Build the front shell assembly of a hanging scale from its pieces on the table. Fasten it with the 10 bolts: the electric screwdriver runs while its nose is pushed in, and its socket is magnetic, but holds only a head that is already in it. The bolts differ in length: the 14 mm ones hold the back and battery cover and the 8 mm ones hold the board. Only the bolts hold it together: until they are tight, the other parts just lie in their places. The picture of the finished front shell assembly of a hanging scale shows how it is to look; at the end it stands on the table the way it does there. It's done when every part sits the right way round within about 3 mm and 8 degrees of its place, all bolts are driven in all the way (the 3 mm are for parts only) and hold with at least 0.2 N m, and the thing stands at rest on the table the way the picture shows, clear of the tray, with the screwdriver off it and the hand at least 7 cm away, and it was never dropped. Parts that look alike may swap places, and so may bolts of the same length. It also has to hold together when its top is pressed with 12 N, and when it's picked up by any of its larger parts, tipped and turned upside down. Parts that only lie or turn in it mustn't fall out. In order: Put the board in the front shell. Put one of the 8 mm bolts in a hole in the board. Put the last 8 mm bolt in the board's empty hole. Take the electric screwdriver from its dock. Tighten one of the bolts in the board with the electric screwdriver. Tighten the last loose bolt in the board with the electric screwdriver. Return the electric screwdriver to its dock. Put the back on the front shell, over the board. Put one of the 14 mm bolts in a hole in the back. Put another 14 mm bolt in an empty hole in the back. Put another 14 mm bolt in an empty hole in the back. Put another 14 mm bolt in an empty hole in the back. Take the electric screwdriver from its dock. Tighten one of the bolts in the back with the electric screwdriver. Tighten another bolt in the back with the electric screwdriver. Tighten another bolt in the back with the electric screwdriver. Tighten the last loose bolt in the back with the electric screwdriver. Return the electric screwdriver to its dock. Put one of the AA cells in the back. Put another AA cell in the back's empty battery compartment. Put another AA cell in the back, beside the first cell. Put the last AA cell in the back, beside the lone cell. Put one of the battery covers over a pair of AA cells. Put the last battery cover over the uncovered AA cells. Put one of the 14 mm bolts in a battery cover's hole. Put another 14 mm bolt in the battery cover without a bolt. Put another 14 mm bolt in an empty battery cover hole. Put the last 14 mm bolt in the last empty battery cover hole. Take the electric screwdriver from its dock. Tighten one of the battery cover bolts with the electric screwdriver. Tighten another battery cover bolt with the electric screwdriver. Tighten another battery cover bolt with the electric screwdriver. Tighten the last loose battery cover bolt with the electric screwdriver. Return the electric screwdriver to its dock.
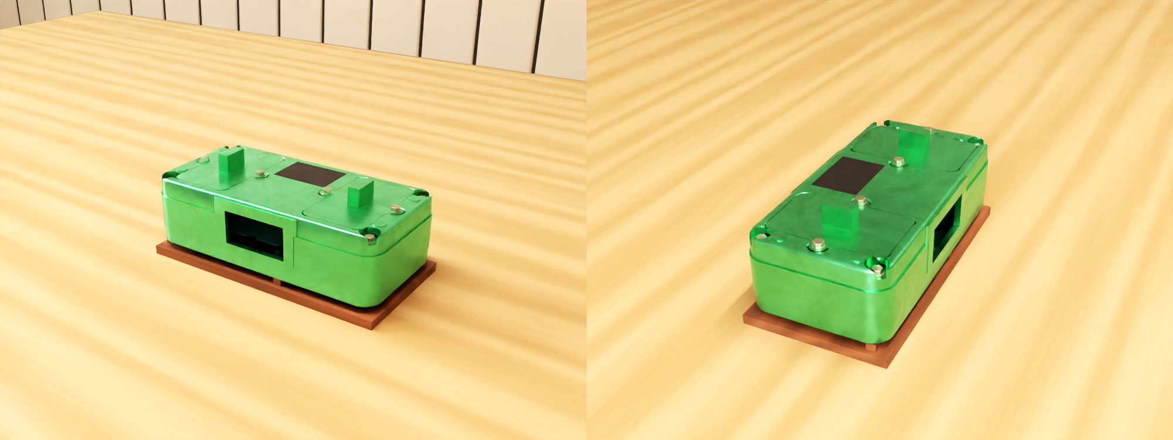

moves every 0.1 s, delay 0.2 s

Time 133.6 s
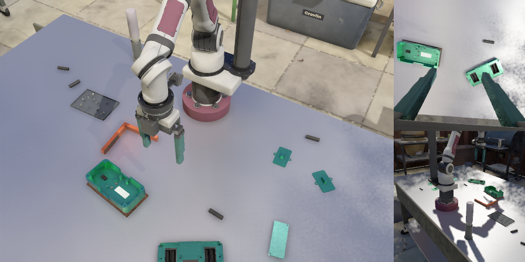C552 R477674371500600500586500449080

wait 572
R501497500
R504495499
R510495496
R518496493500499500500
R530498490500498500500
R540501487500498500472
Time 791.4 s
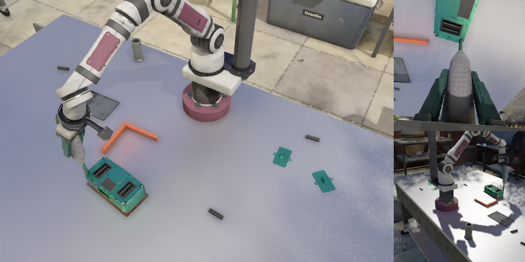C552 R414696391470594515455500411037

R500504500
hold
hold
R500504500
hold
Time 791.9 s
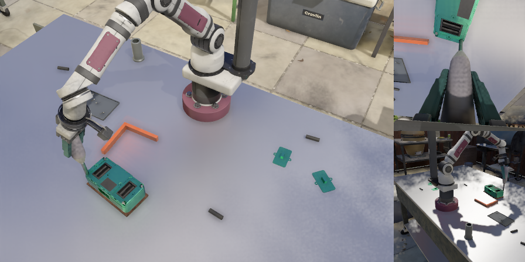C552 R414696391470594515455500411037

hold
R500504500
hold
hold
R500504500
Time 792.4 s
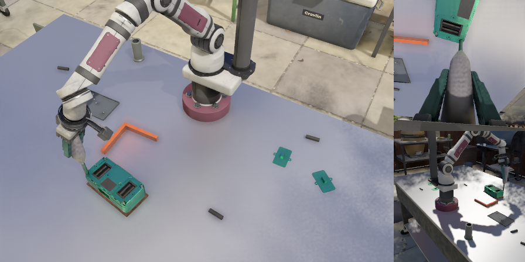C552 R414696391470594515455500411037

hold
R500504501
hold
hold
R500504500
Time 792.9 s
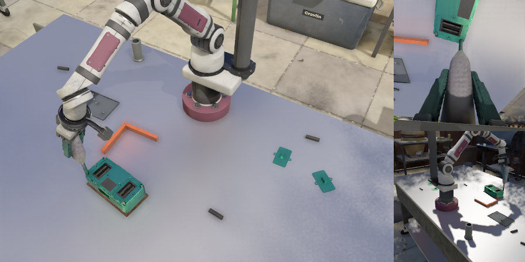C552 R414697391470594515455500411037

hold
R500504500
hold
hold
hold
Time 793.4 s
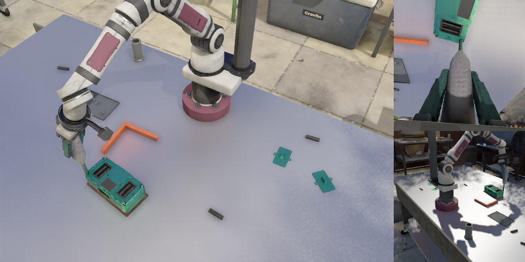C552 R414697391470594515455500411037

hold
R500504500
hold
hold
hold
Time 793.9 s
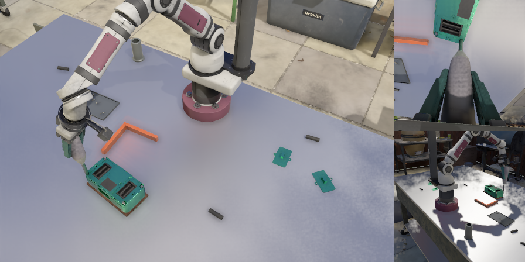C552 R414697391470594515455500411037

R500504501
hold
hold
R500504500
hold
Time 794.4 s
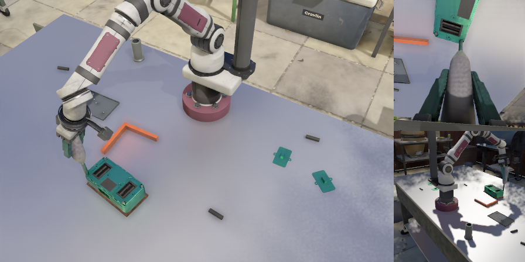C552 R414697391470594515455500411037

hold
hold
hold
hold
hold
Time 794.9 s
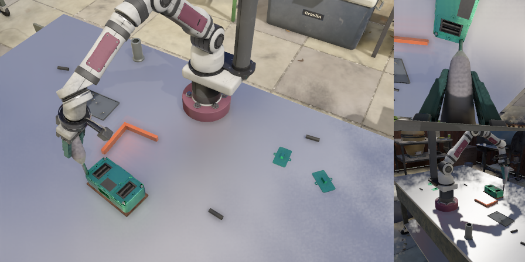C552 R414697391470594515455500411037

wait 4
R500503500
R500500500
R500498500
R500498500
R501498500
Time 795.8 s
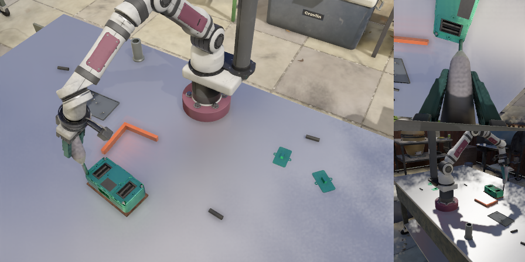C552 R414696391470594515455500411037

R502499499500500500500
R503499497501500501500
R505498496502500502500
R507498495503500503500
R508499494503500504500
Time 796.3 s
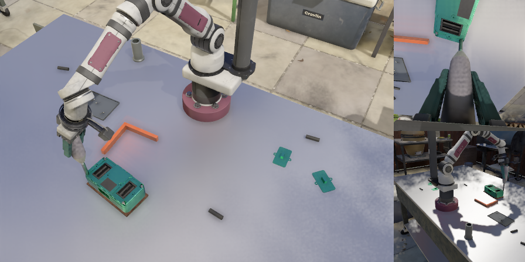C552 R415696390468593517455501411037

R509499493504500505500
R509499492505500506500
R509500493505500506500
R509500494505500505500
R507500494504500505500
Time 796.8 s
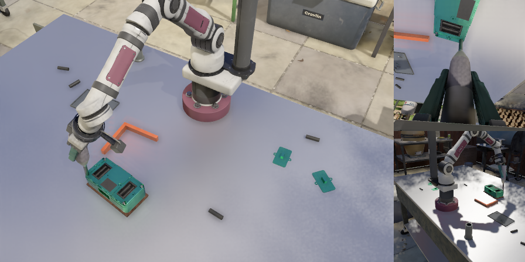C552 R419696387456586526455504411037

R506500495504500504500
R504499497503500503500
R502499499502500502500
hold
R500498501
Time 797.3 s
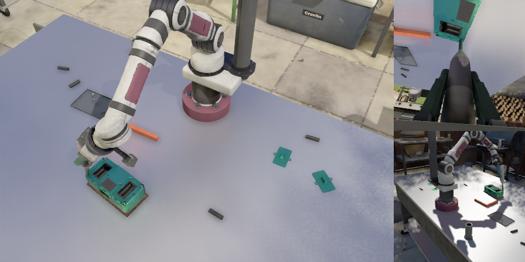C552 R422696385448579532454506411037

R498497502500500499500
R497496503499500498500
R495496504497500498500
R494497504497500497500
R493497505496500496500
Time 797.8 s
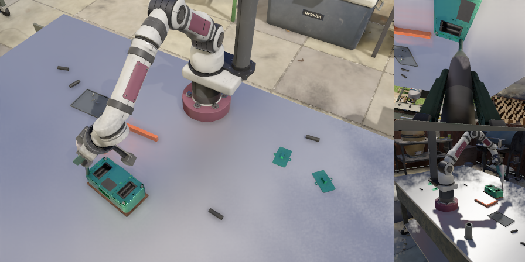C552 R421696386450581531454506411037

R493497506496500494500
R493497506496500493500
R494497505495500494500
R495497504495500495500
R495496504496500495500
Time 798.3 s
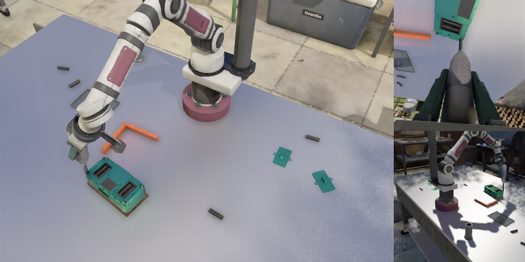C552 R417694389460588524455503411037

R496496503497500496500
R497496502497500497500
R499497501498500498500
hold
hold
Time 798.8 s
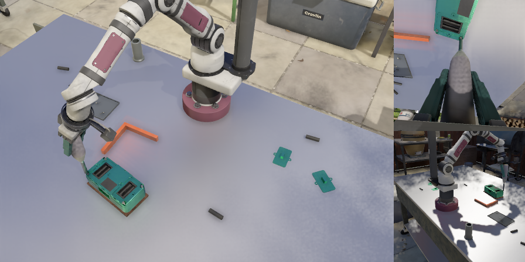C552 R415693390467593517455501411037

hold
hold
R500499500500500499500
hold
hold
hold
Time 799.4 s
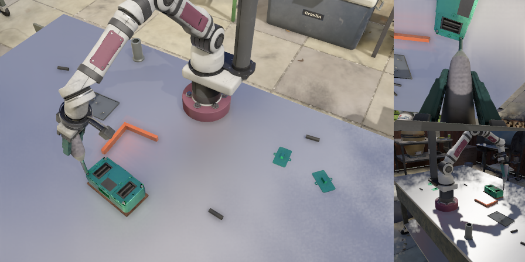C552 R415693390468593517455501411037

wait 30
R500498500
R500495500
R501491499
R504485496500499500500
R509482492500497500500
R519486482499493499500
